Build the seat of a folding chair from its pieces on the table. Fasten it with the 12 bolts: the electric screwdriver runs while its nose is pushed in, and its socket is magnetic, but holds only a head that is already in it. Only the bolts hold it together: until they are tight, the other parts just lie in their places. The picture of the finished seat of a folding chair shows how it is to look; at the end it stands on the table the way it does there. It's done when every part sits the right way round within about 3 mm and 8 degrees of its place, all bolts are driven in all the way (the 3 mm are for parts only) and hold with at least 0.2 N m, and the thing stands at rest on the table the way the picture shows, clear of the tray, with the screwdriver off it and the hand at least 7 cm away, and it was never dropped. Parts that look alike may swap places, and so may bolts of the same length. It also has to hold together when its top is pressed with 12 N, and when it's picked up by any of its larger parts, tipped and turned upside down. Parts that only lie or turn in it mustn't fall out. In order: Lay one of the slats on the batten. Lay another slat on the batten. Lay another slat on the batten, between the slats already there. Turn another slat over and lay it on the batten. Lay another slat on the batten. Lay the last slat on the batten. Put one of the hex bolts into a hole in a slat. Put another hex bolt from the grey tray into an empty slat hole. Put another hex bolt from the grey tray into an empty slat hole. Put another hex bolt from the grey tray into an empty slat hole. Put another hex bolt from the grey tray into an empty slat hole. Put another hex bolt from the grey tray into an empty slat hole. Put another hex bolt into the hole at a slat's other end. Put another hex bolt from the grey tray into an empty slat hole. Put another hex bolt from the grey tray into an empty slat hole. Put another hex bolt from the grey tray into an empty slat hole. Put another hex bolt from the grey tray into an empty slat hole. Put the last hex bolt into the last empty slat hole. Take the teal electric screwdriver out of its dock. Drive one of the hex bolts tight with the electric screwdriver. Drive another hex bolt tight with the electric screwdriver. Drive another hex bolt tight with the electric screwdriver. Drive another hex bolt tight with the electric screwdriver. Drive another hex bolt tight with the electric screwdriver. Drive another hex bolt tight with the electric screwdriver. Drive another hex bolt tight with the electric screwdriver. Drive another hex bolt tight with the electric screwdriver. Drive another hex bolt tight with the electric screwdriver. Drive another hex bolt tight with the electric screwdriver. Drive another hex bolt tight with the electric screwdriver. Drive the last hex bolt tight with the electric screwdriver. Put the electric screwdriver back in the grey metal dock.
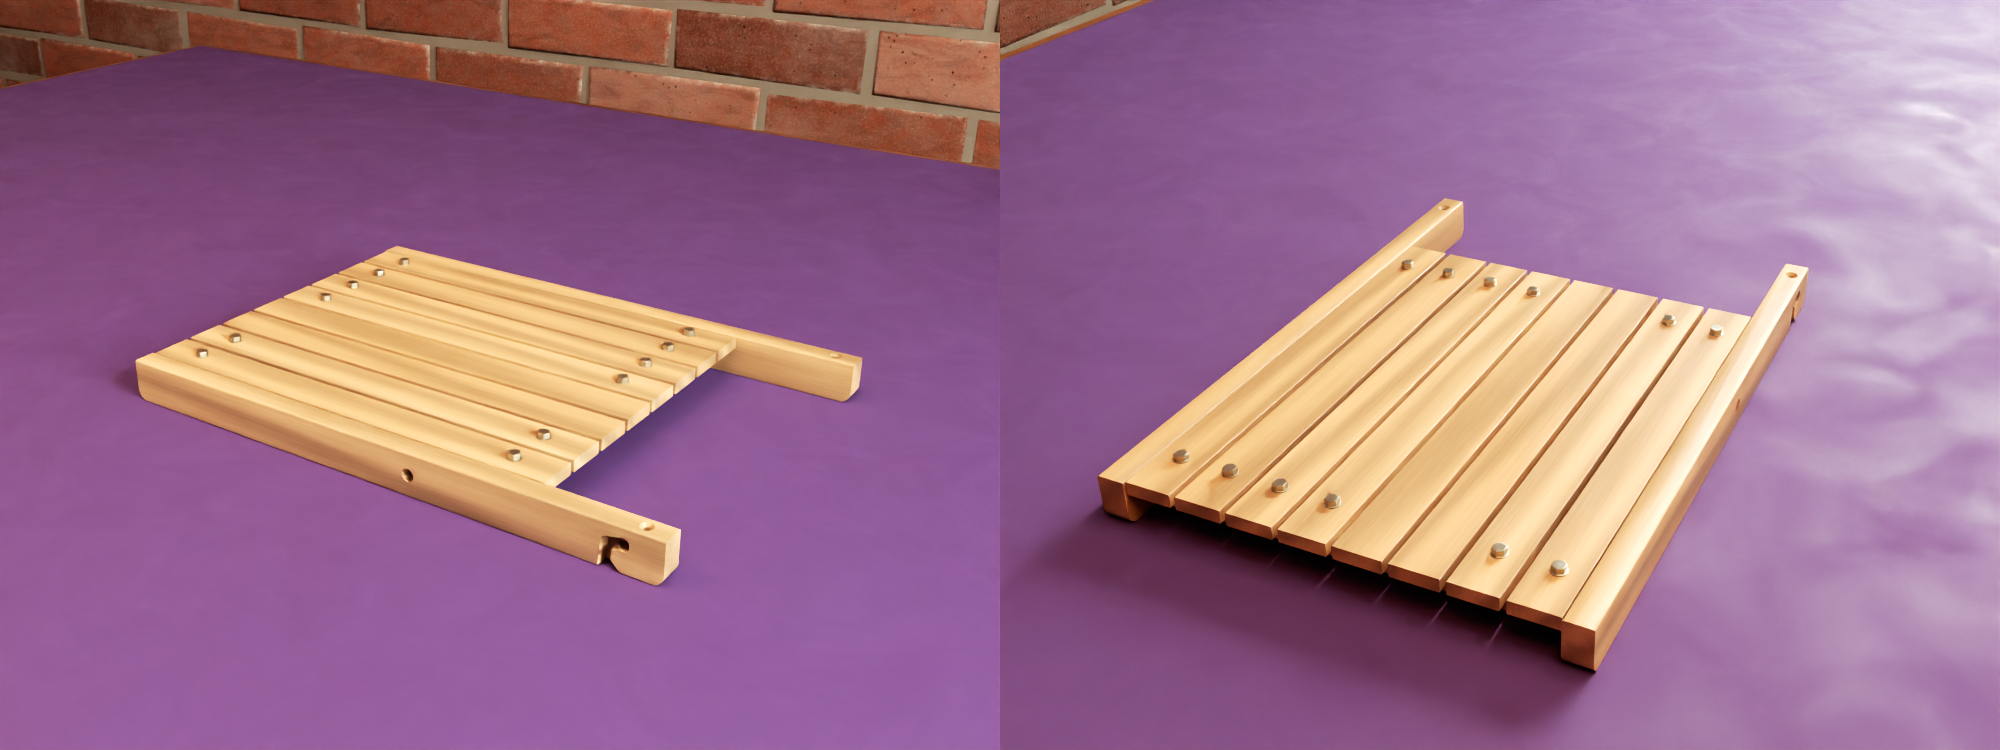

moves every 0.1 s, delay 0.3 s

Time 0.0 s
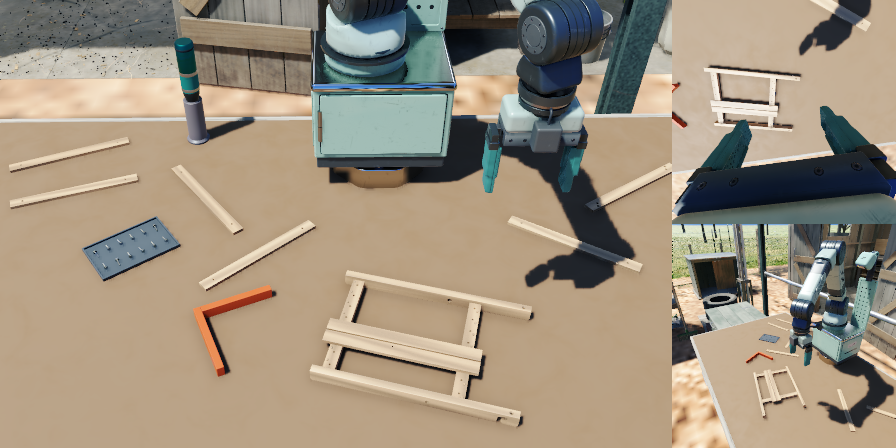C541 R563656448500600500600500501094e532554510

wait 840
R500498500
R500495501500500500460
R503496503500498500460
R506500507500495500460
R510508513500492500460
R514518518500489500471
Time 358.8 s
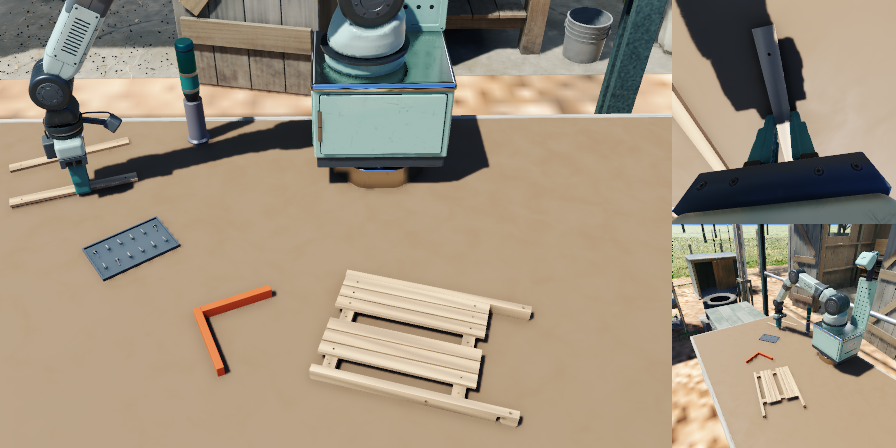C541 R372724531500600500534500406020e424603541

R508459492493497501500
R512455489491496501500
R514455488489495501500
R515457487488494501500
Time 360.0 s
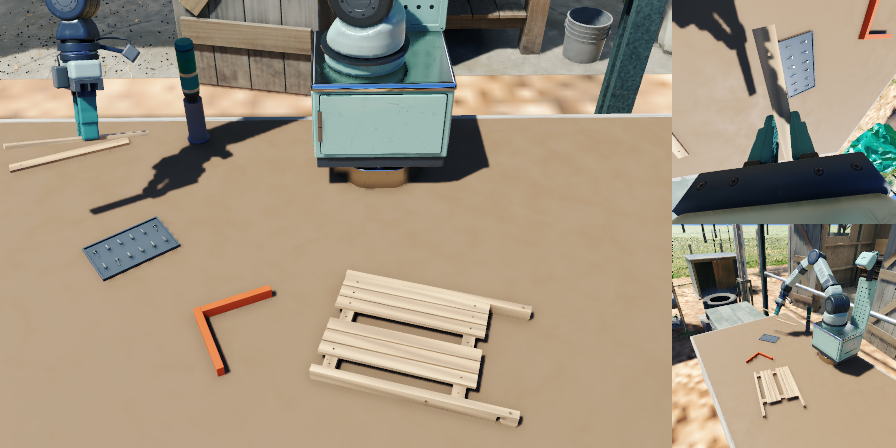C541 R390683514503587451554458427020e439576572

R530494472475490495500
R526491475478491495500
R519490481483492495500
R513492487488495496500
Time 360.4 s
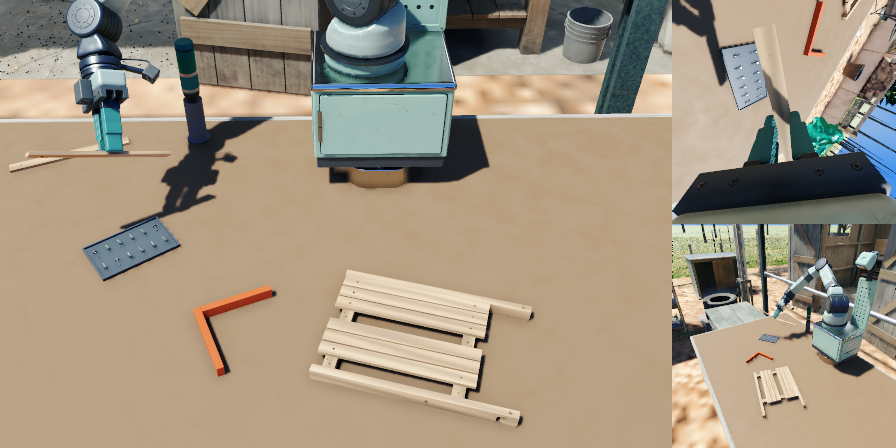C541 R403683502518562424560432459020e435594592

R507495493494497498500
R503499498498499499500
hold
R500500500
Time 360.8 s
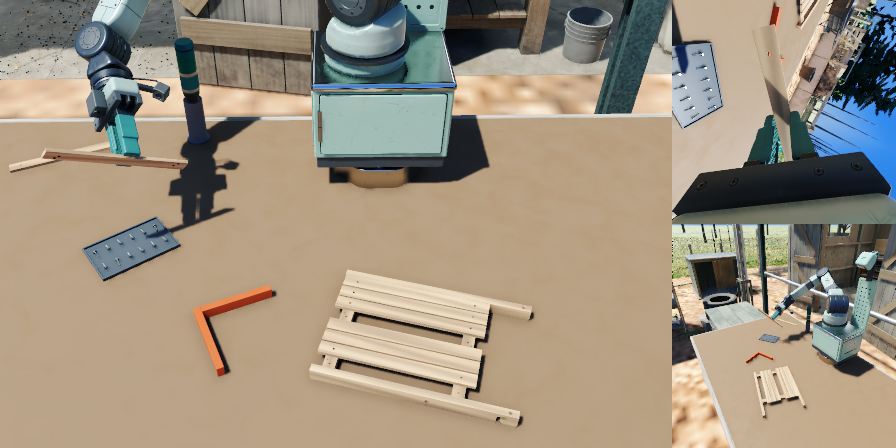C541 R412679493530539413559420485020e433609599

hold
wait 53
R505501498501497501500
R511503495503494502500
R521507489506489503500
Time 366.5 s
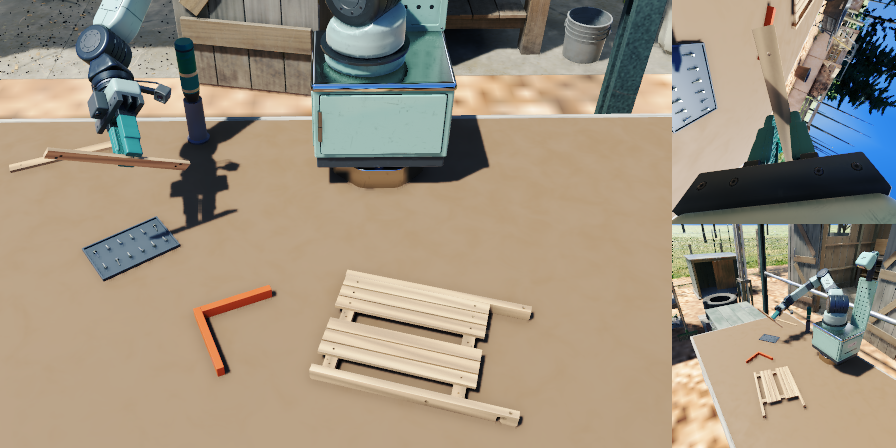C541 R413679493532537413558420487020e432610599

R531510485509484504500
R539512481511480506500
R543513480511478508500
R543513480510478509500
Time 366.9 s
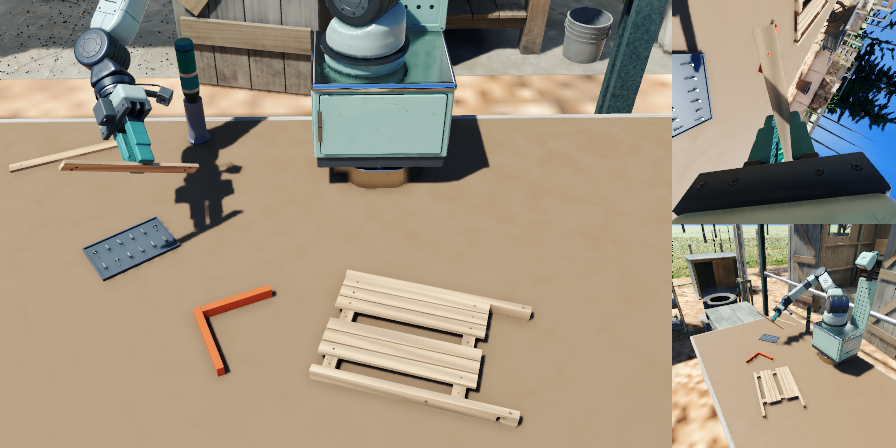C541 R420681489541544420562422490020e431607594

R542513479510477509500
R540512480509478510500
R540512480508478511500
R540512480507478511500
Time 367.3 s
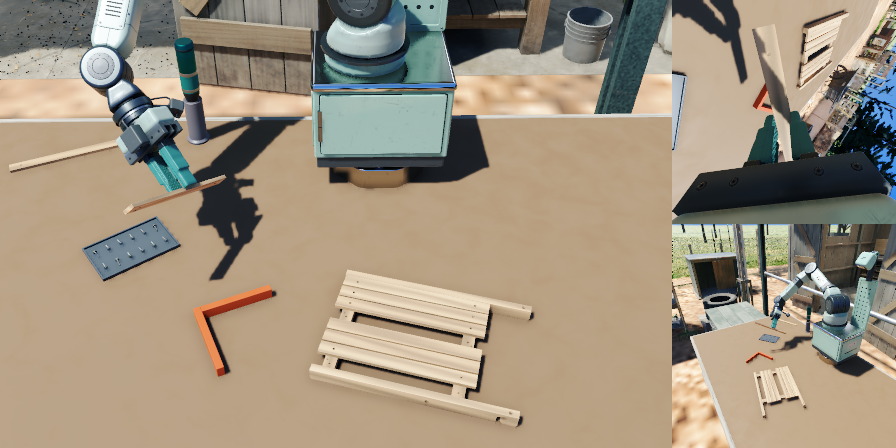C541 R438686480557560444573432500020e427598574

R541512480506479512500
R542513479505478513500
R541514480504478513500
R540513481503479513500
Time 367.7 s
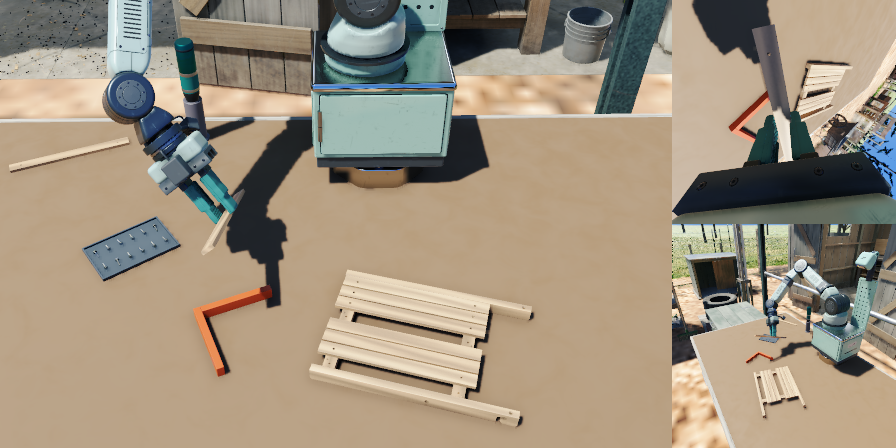C541 R456692472560575472580443519020e428591549

R541511480502479513500
R541511480500479513500
R541512480499478513500e538495450
R541513480499478513500
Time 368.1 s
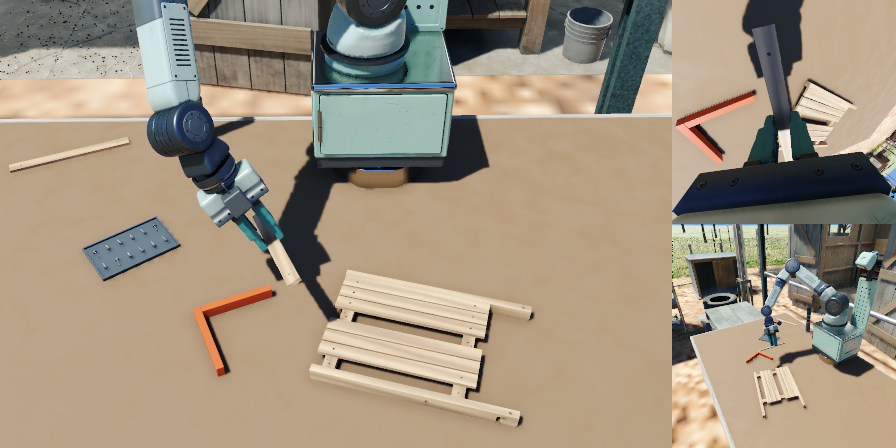C541 R474698463549587495580458543020e438586522

R541513478497478513500
R541513478496479513500
R541512479495479512500
R540512480494479512500
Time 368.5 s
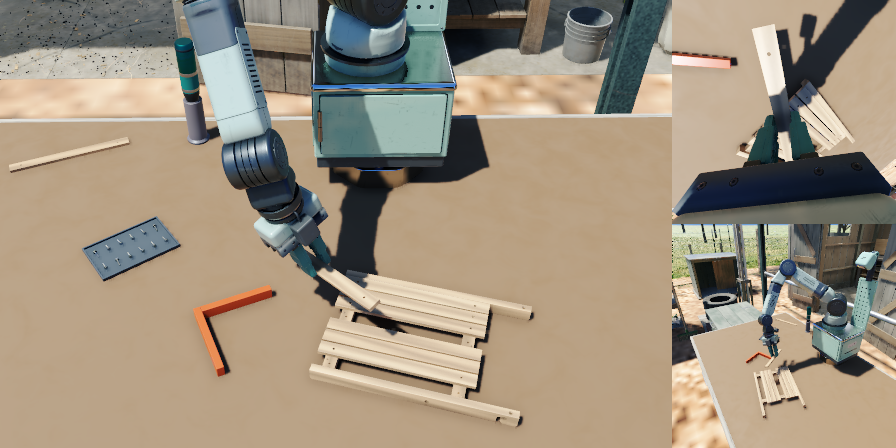C541 R492703454531595507568473568020e455583500

R541513479493479511500
R535513482494482509500
R528514487495485507500
R518514492496490505500
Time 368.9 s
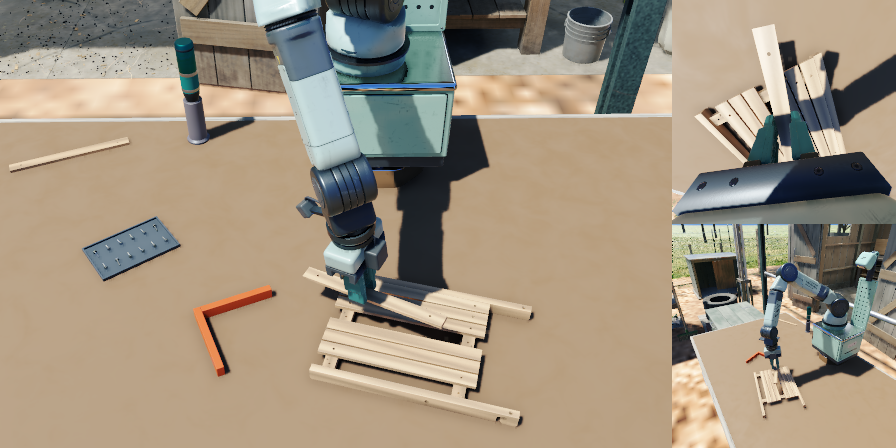C541 R510709445511599506545490588020e479583484

R511514496498494503500
R503510499499498501500
R500506501
hold
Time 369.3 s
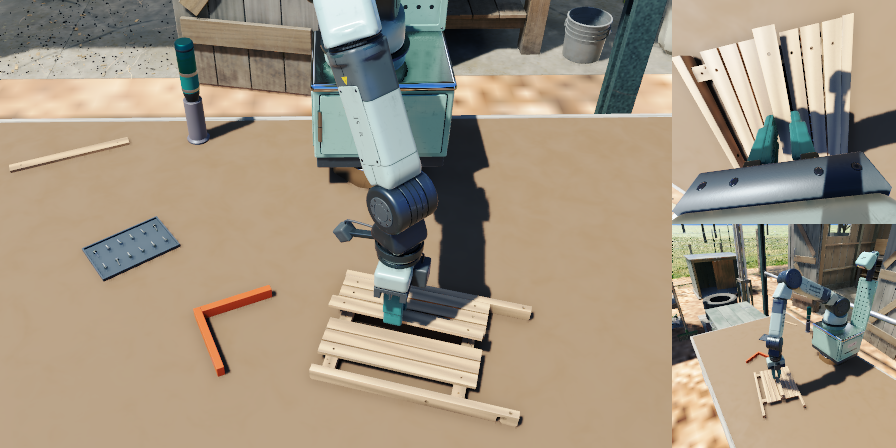C541 R521715440501600501528499596020e497586476

hold
R500500500
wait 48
R500501500
R500502500
R500503500
R500504501
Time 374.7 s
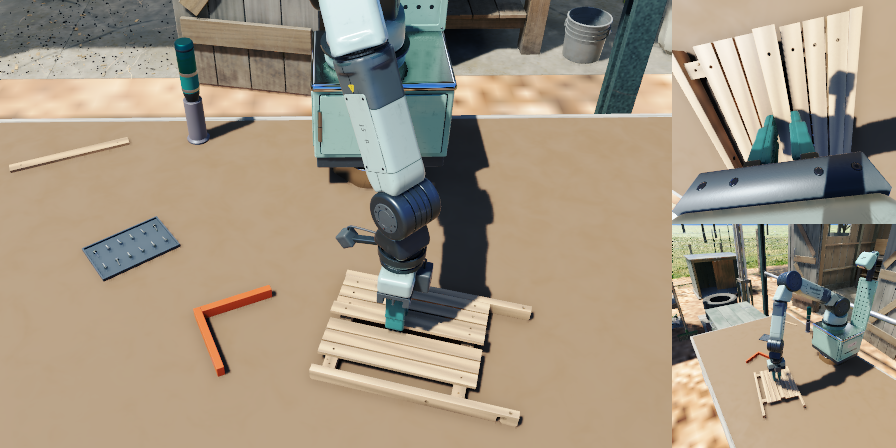C541 R521717440500600500527500596020e499588475

R500505501
R500505500
R500503500
hold
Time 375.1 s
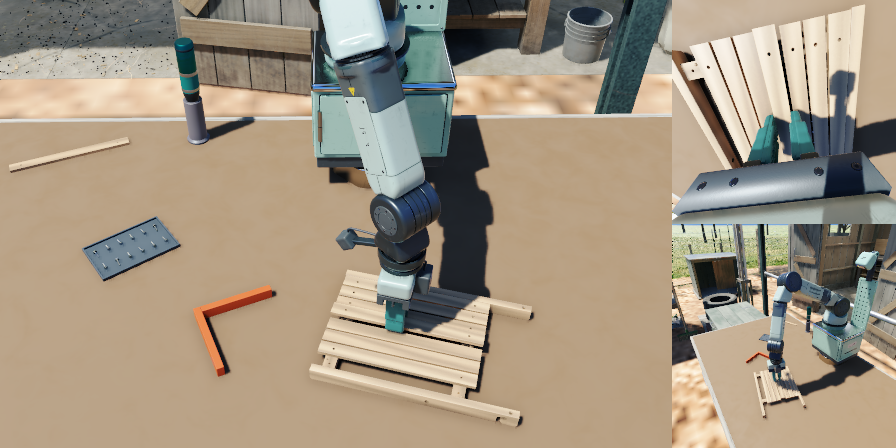C541 R521719440500600500527500596020e500589474

hold
R499500500
hold
hold
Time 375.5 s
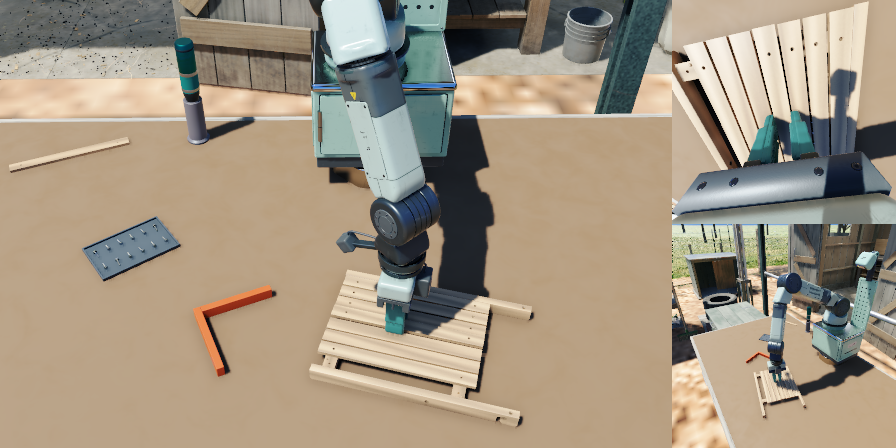C541 R521720440500600500527500596020e500590474

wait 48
R501500499
hold
R501501499
hold
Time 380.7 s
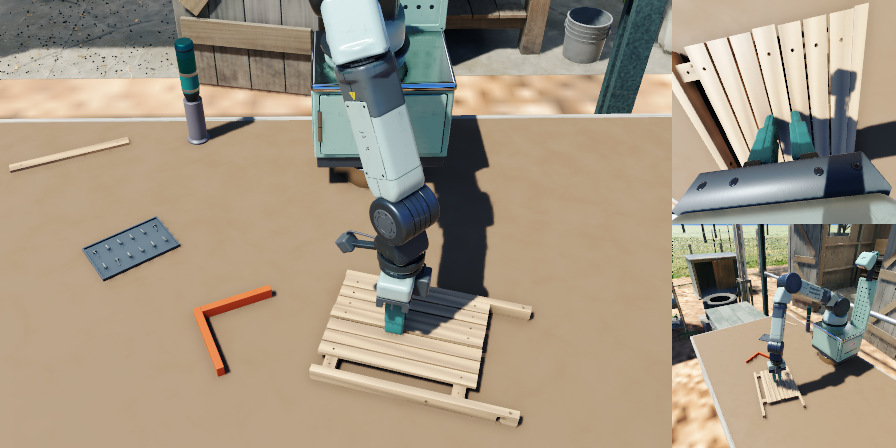C541 R521720440500600500527500596020e500590474

R500500500
hold
hold
hold
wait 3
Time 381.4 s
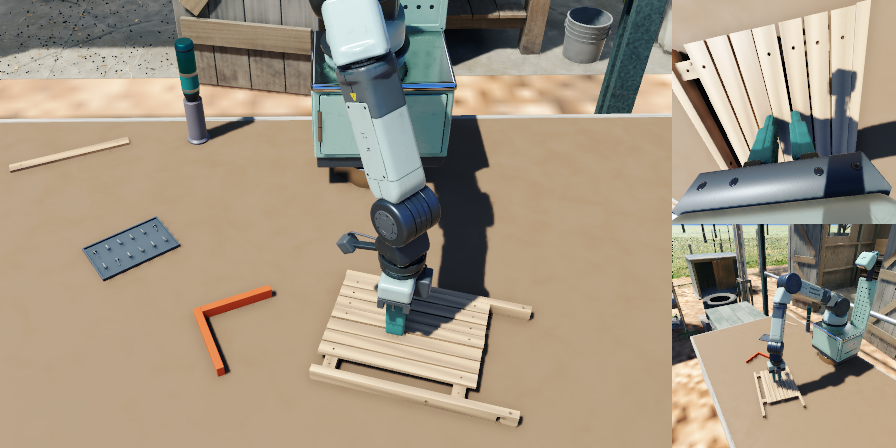C541 R521720440500600500527500596020e500590474

hold
hold
hold
hold
hold
hold
hold
hold
hold
hold
hold
hold
hold
hold
hold
hold
hold
hold
hold
hold
hold
hold
hold
hold
hold
hold
hold
hold
hold
hold
hold
hold
hold
hold
hold
hold
hold
hold
hold
hold
hold
hold
hold
hold
R499500501
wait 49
R500500500500500500515
R500500500500500500504
hold
hold
